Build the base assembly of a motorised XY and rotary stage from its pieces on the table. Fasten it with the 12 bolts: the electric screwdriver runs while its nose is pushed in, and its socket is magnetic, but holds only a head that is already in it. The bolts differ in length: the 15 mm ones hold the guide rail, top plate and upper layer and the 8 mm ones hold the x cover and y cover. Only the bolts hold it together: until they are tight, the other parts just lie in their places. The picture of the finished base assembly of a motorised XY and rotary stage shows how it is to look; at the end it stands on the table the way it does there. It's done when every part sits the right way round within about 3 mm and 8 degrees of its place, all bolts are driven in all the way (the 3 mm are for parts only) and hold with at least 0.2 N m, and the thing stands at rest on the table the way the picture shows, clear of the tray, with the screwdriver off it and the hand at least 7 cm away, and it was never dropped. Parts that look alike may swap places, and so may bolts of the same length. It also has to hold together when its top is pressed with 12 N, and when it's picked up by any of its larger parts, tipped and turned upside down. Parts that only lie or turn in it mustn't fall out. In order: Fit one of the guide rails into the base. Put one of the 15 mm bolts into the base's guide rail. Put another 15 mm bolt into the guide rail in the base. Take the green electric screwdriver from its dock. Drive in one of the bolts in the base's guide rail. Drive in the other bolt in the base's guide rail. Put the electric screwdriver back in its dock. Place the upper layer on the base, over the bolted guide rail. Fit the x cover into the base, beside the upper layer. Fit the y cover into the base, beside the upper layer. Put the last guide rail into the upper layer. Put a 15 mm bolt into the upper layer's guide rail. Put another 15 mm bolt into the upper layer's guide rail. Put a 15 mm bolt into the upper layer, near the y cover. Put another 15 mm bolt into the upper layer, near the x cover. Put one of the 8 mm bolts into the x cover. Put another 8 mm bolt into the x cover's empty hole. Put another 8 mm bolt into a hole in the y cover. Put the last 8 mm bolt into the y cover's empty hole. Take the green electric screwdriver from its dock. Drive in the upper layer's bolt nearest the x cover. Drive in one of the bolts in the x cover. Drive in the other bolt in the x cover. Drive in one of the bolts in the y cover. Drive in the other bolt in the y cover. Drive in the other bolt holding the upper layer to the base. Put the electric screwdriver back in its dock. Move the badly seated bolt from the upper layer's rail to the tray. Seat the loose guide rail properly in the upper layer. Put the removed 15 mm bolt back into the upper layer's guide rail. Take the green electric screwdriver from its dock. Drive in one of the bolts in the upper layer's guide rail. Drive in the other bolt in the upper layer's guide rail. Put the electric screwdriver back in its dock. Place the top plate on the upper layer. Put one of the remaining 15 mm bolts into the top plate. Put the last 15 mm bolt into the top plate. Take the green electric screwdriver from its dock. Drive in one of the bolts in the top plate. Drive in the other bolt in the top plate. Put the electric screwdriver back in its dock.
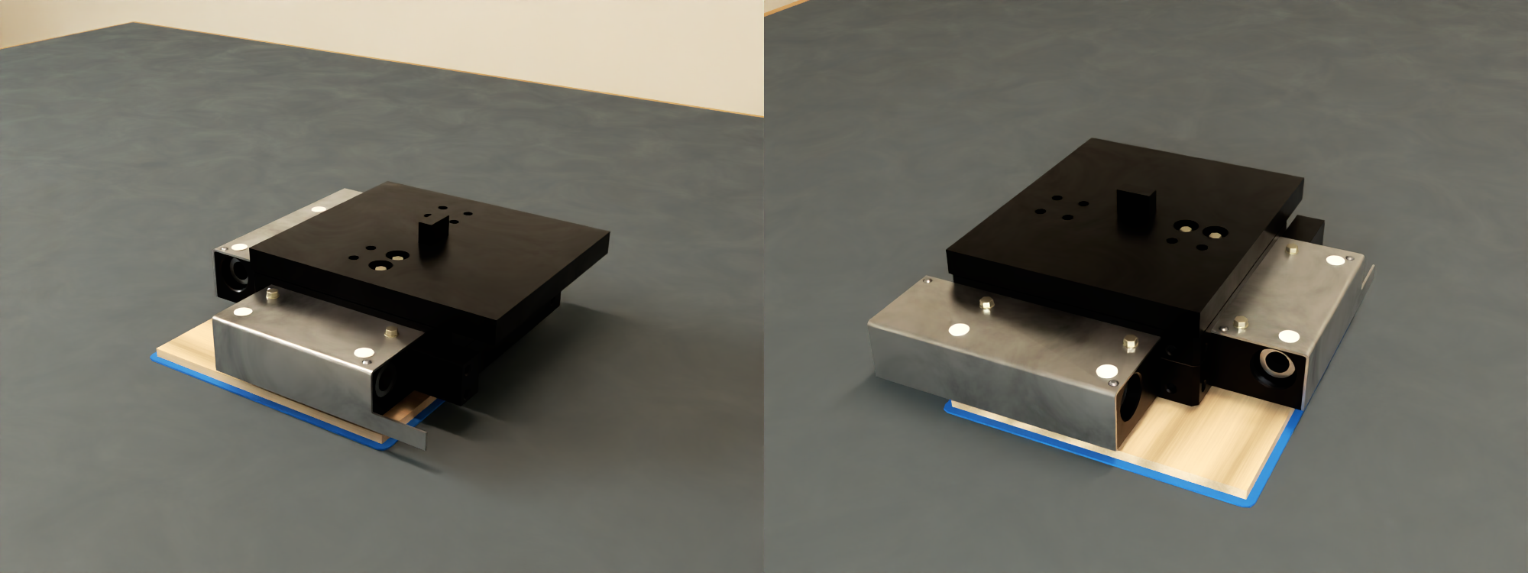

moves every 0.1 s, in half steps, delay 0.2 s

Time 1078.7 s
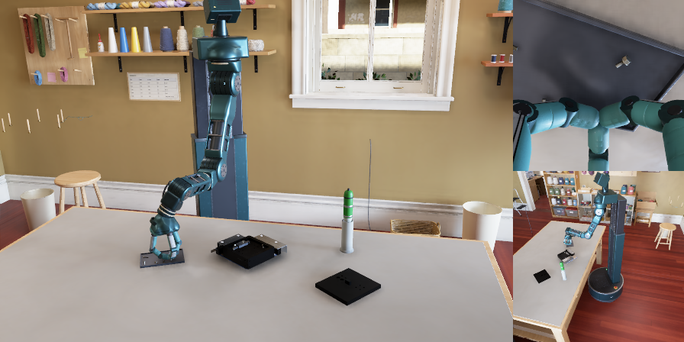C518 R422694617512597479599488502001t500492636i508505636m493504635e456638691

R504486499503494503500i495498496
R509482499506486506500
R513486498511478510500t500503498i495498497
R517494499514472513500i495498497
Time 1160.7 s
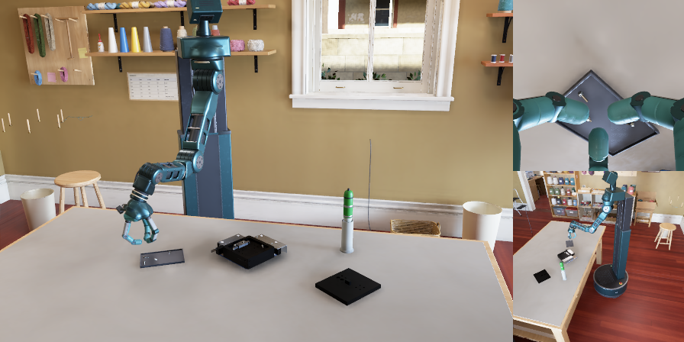C518 R400685628515598492585491552020t500481636i516509637m484509636e432633703

R530522466496454492500
R517530480496472494500
R507530492497488497500
R503518499
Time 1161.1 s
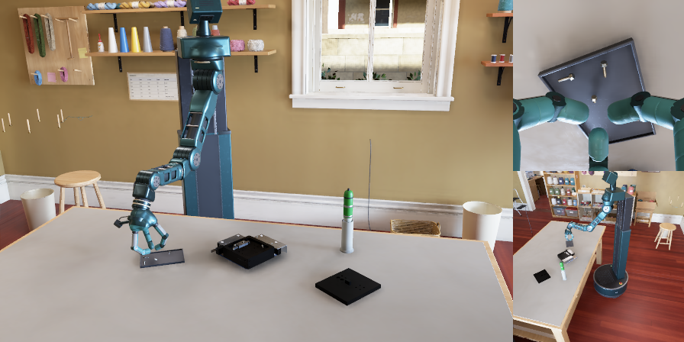C518 R408689620523597497560488579020t500481636i516509637m484509636e430628697

hold
R500500500500500500500
hold
hold
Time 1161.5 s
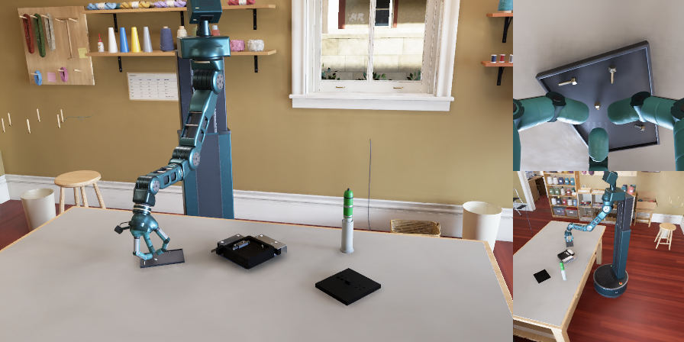C518 R409692619524597497558488581020t500481636i516509637m484509636e430627696

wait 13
Rt500503500i497498500m503499500
R500504500t500505500i496497500m504498500
R501508498m504498500
R501512498t500501500i498499499m501499499
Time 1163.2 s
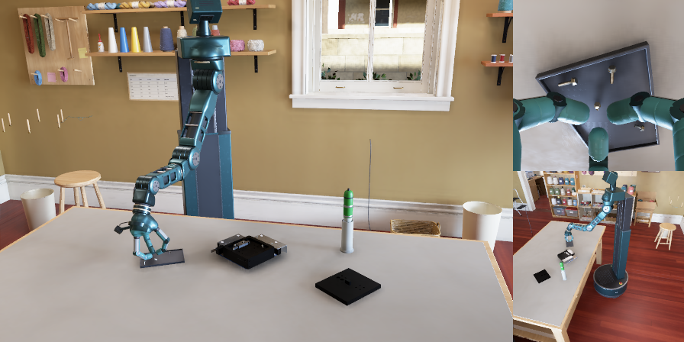C518 R408692619524597498558488581017t500483636i514508637m485508636e429627696

R501514498t500502498i496497497m504498497
R500514500t500503498i496497497m504498497
R500512500
Rm502499500
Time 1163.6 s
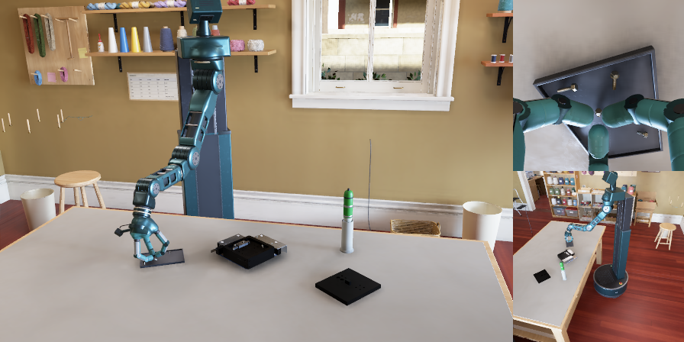C518 R408695619524597498558488581008t500487635i510506635m489506635e429627696

Rt500501500i498499500
Rt500499502i503502503m498501503
hold
hold
R502502501
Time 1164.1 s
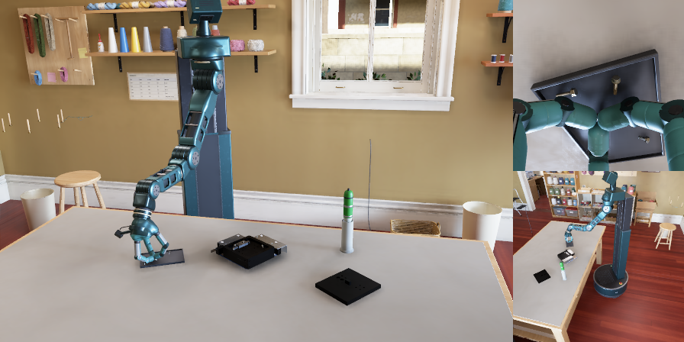C518 R408696619524597498558488581004t500489635i508505635m491505635e429627695

hold
R500502500
R500502500
hold
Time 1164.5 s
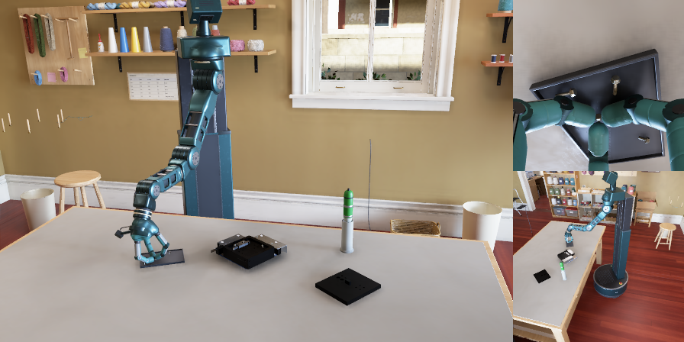C518 R409696619524597498558488581008t500488636i511506637m490506636e429627695

R500504500
Rt500505500i496498500m504498500
hold
Rm504498500
Rt500499500i501500500m504498500
R502506501t500501499i498499499m501499499
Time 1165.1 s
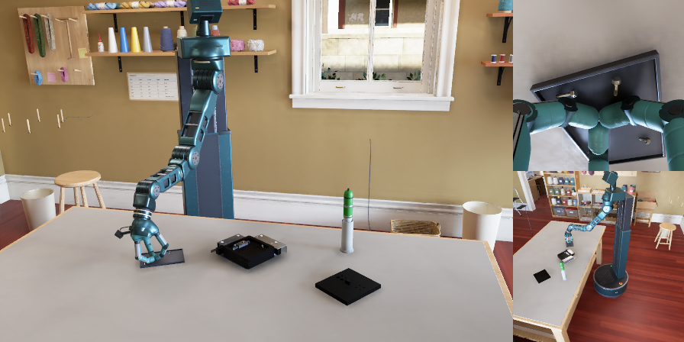C518 R408696619524597497558488581002t500491636i509505637m492505636e429627695

Rt500503498i496497497m503498498
Ri495497497m503498498
Rm503498498
hold
R501504503
hold
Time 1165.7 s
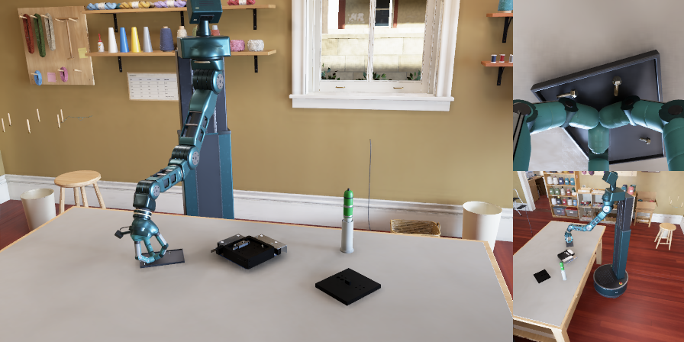C518 R408696619524597497558488581001t500491636i508505636m493504635e429626695

hold
hold
Rt500503498
R502502501m502499499
R502498501
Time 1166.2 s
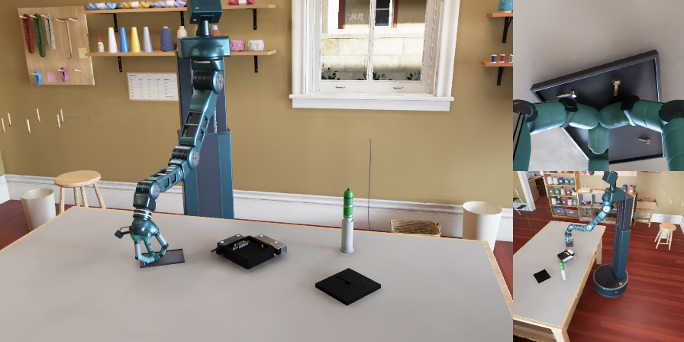C518 R408696619524597497558488581001t500491636i508505636m494504635e429627695

R500494500
R500490500
R500490500
hold
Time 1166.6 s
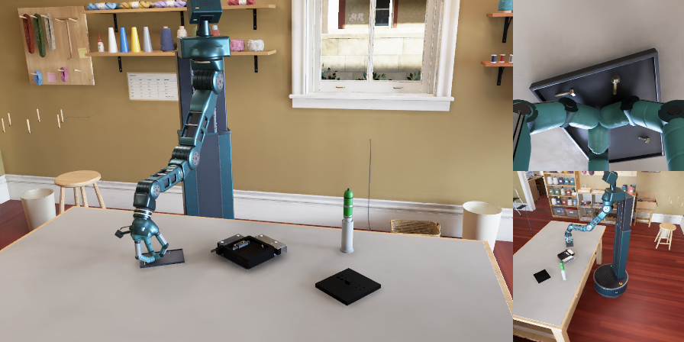C518 R409696619524597498558488581001t500491636i508505637m493504635e429627695

R500498500i495498496
hold
hold
hold
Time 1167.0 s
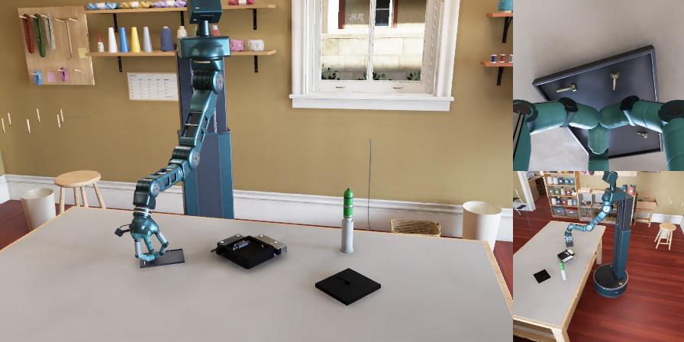C518 R409694619524597498558488581001t500491636i508505637m493504635e429627696

hold
R500498500
R506492500499502502500
R513484500501508504500
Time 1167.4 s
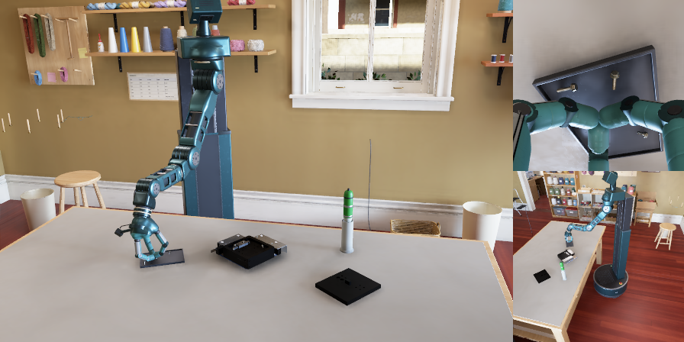C518 R409694619524597498558488581001t500491636i508505636m493504635e429627696

R528484499505516510500
R543490498508524515500
R554496497508528520500
R556498496508530522500
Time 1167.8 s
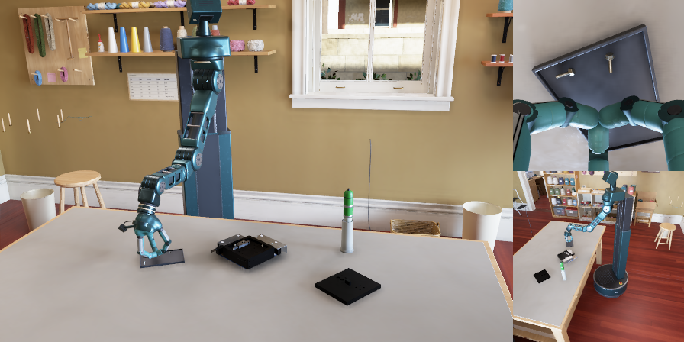C518 R412692619519598498564489576001t500491636i508505636m493504635e432628696

R554496495508532522500i495498496
R554496495508532522500i495498496m502499499
R548496495506528519500i495498496
R542500495505524516500
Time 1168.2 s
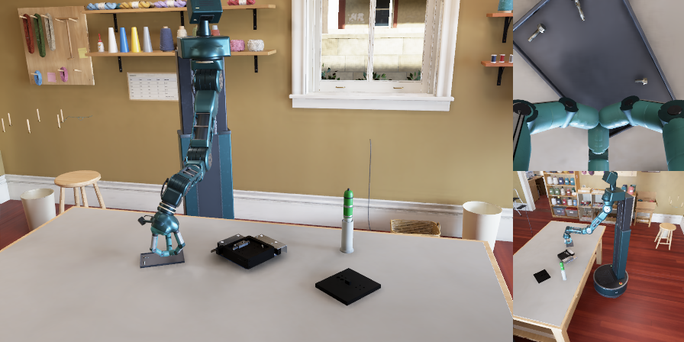C518 R423691618504600500580496559001t500491636i508505636m493504635e442629695

R531512496505516510500i495498497
R521522494503508505500i495498497
R509524497501504503500i495498497
R505516497i495498497
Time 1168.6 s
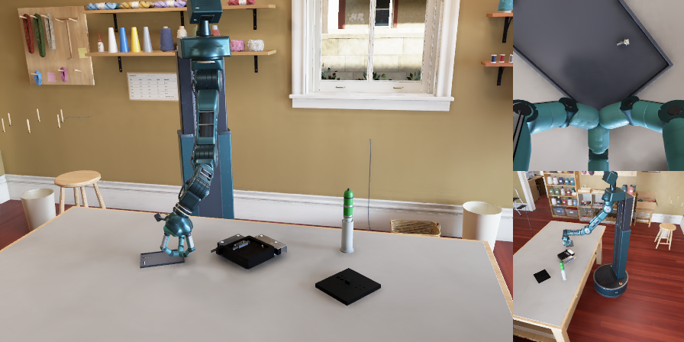C518 R430692617495600503588503547001t500492636i508505636m493504636e449625690

R506508496i495498497
R508502494i495498497
R508502496i495498496
R505500497i495499496
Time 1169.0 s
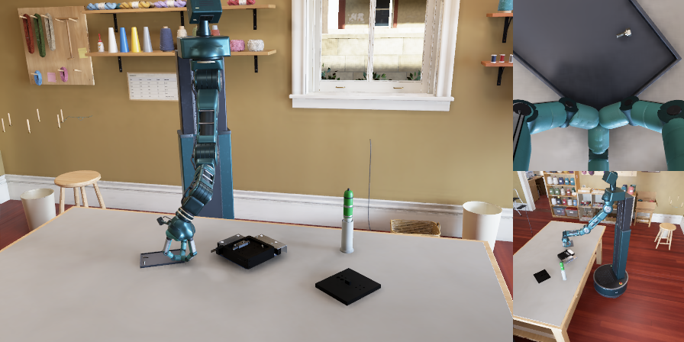C518 R431695617494600504589504546001t500492636i508505636m493504636e450623687

R504500499499500497500i495499497m503498499
R503500499497500495500i495499497
R502500501497500495500i495499497m502498499
R502500501497500495500i495499497m503498498
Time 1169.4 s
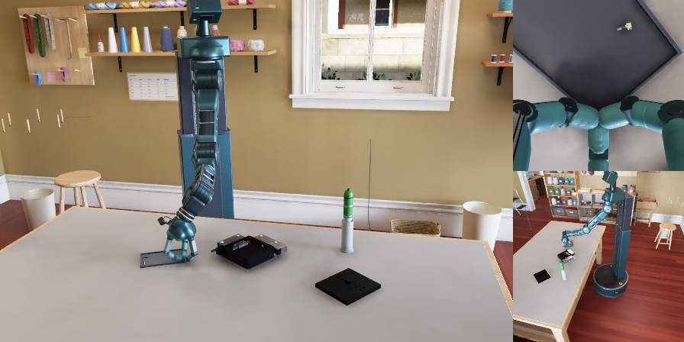C518 R432695616495600503589503546001t500492636i508504636m493504636e451622687

R503500499497500495500i495499497
R501500498497500495500i495499497m504498497
R503500499497500497500i496499497m503498497
R503500497i496499497m503498497
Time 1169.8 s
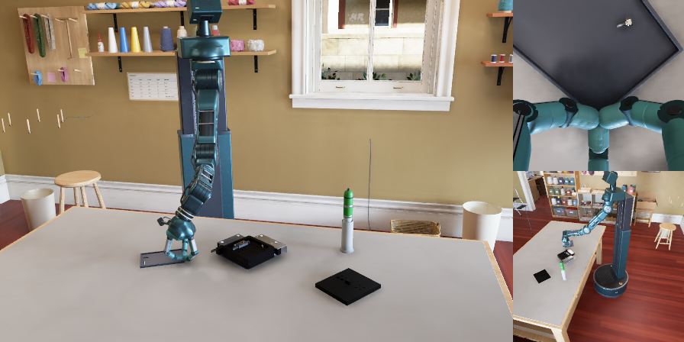C518 R433695616498600501589501546000t500492636i508504636m493504637e450624688

Ri496499497
R503500499i496499497
Ri496499498
Ri496499498
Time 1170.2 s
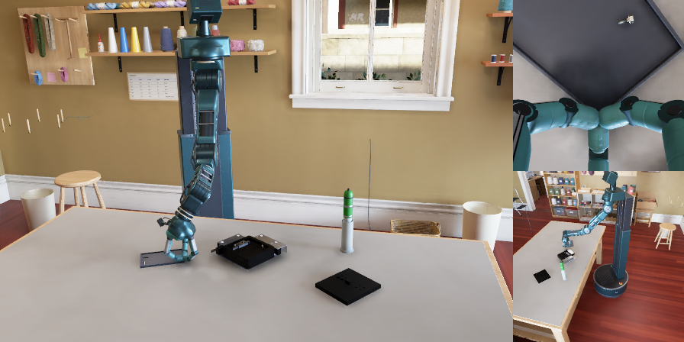C518 R433695615499600500589501546001t500492636i508504636m493504637e450624688

Ri496499498
Ri496500498m504497497
Ri496500498
Rt500502499i496500498m503498497
Ri497500499m502498497
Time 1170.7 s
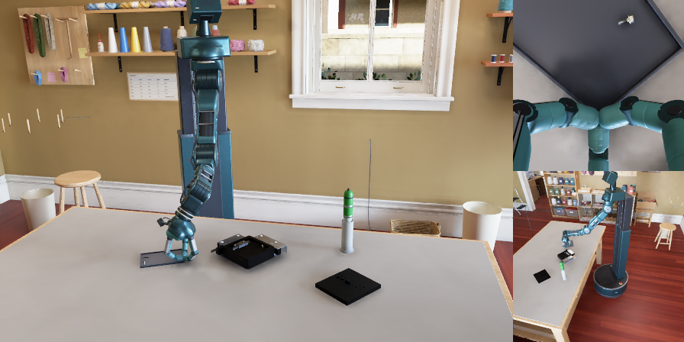C518 R433695616499600500589501546001t500492636i508504636m493504637e450624689

Rt500501499i498500499
Rt500501500i498501500m502498498
Ri499500500m501499498
Rt500501500i499500500m501499499
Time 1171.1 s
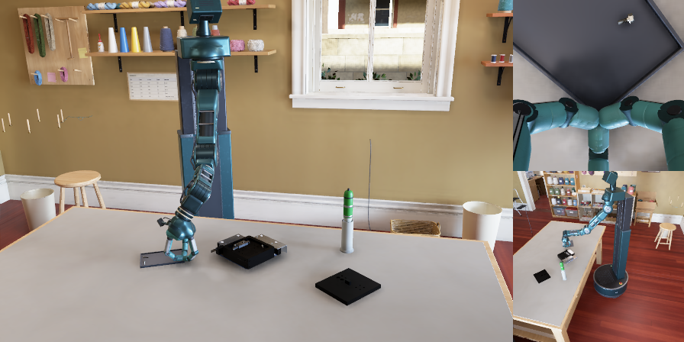C518 R433695615499600500589501546001t500492636i508504636m492504637e450624689

Rt500499500i501500500m499500500
hold
Rt500498500i502501500m498501501
Rt500497500i503502500m497502500
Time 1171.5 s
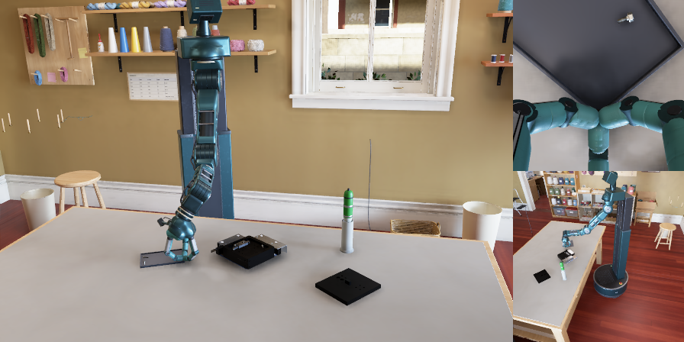C518 R434695615499600500589501546001t500491636i508505636m492504637e450624688

Ri502501500
Rm498501500
hold
R500502500
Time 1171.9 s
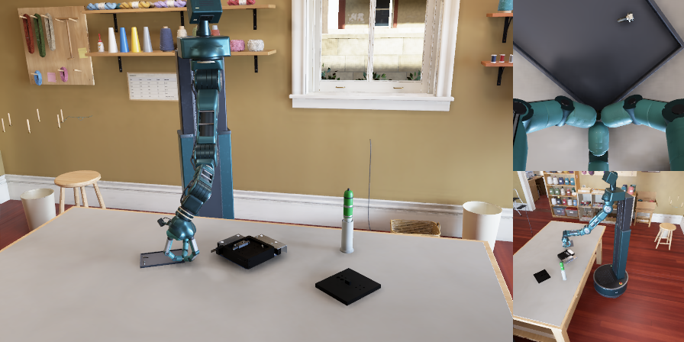C518 R434695615499600500589501546007t500488636i510506636m490506637e450624689

R498504499i501500500
R498504499
hold
Rt500499501
hold
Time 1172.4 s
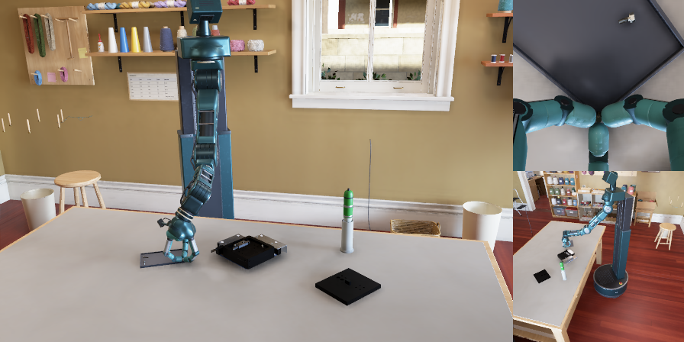C518 R433695615499600500589501546008t500488636i511506636m489506637e450624688

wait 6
R499500502
hold
hold
R499500502
hold
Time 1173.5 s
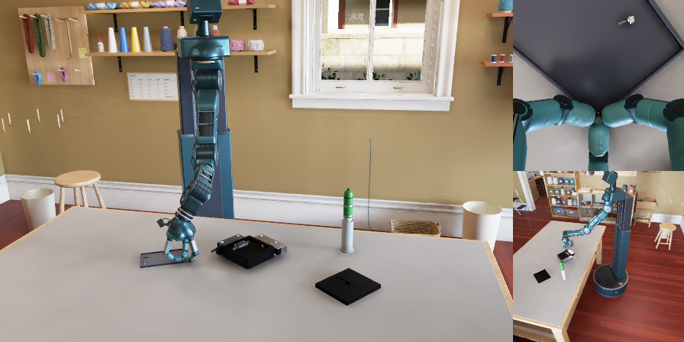C518 R433695616499600500589501546008t500487637i511506636m489506637e450624689

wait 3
R501500498
R501500496
hold
hold
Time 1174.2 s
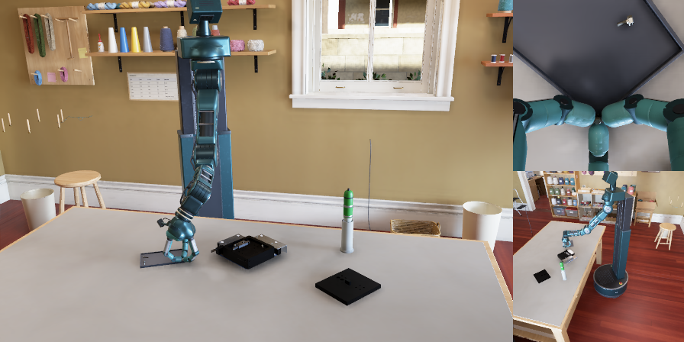C518 R433695616499600500589501546008t500487637i511506636m489506637e450624689

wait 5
Rt500505500i496498500m505497500
hold
Rt500505500i496498500
Rt500501499i499499499m502499498
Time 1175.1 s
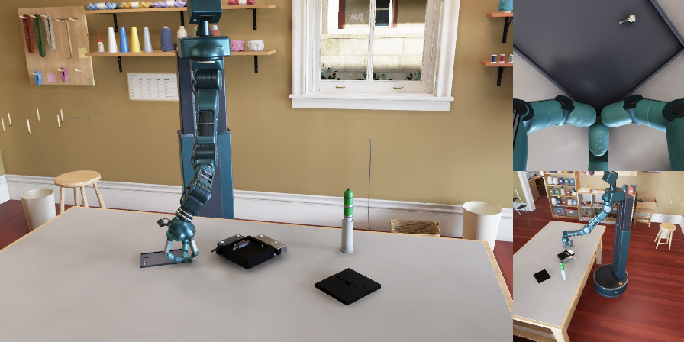C518 R433695615499600500589501546004t500490637i510506636m491505637e450624688

Rt500502497i496498496m504498496
Rt500503497i495497496m505497495
Rt500504497i495497496m505497496
Ri495497497
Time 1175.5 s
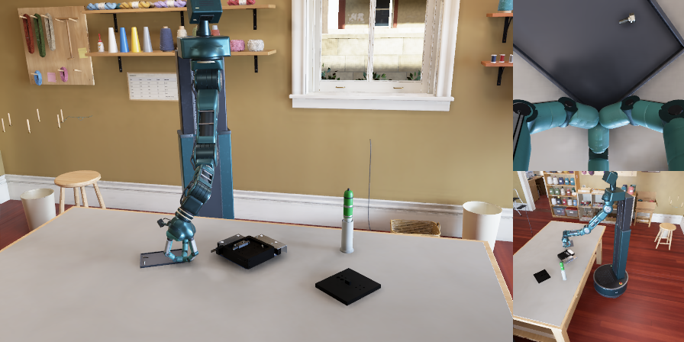C518 R433695615499600500589501546001t500491636i508505636m493504636e450624688

R500500500t500503499i497498499m504498498
R497498501
R497494501
R497490501t500503498
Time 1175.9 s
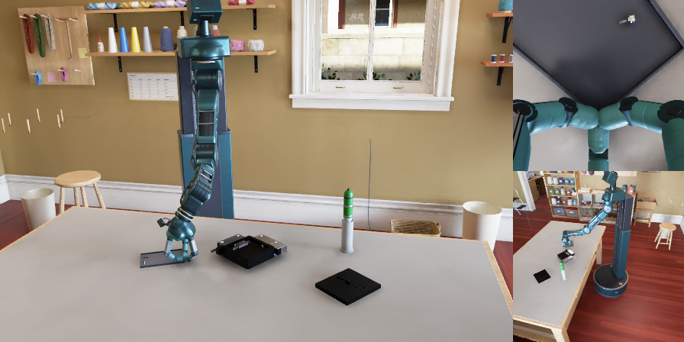C518 R433695615499600500589501546000t500491636i507504636m493504636e450624688

R497488501
R497488503m504497497
R497490503
hold
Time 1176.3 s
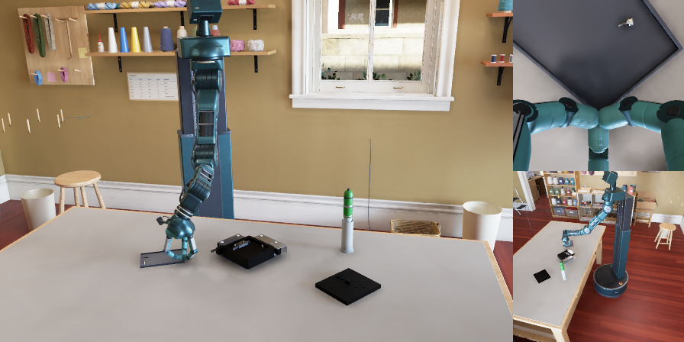C518 R433693616499600500589501546000t500492636i507504636m493504637e449625689

Ri497498497
hold
hold
hold
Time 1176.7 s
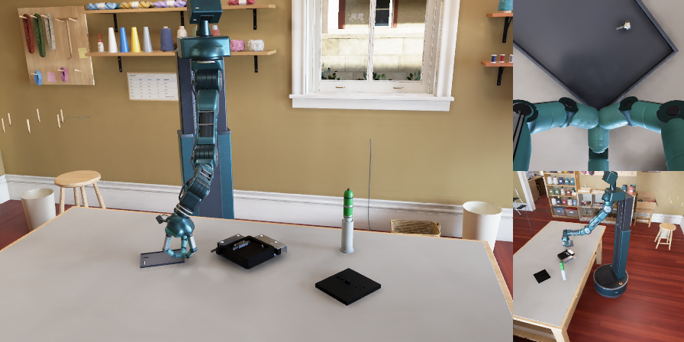C518 R432692616499600500589500546000t500492636i507504636m493504637e449625690

Rm504497497
Rm504497497
R502486501501498498500i498498498m503497497
R505468504t500502498i498499498m503498498
R527458513499488497500i499499498m502498498
R555462525498476499500t500502499i499499499
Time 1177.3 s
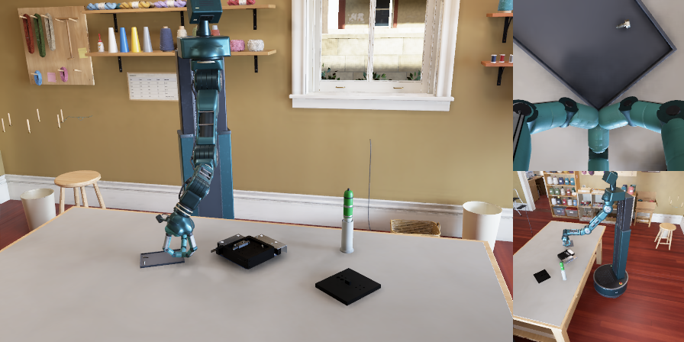C518 R433690616500600500589500546000t500492636i507504636m493504637e449625690

R576472536500466500500i499499499m501498499
R586478539502462501500t500501499i499499499m501498499
R588484540502460501500i499499499
R588486538501460498500i499499499
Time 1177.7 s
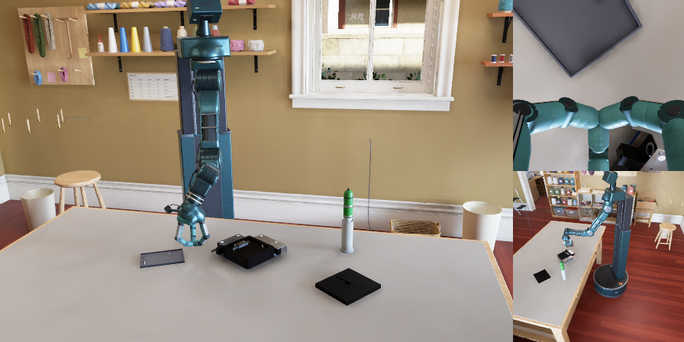C518 R444683621500600499579500561000t500491636i507504636m493504637e453631697

R587486538501460498500
R588486540501460498500i500499499m501499499
R587488542502462501500m501499499
R587488542502462501500m501499499
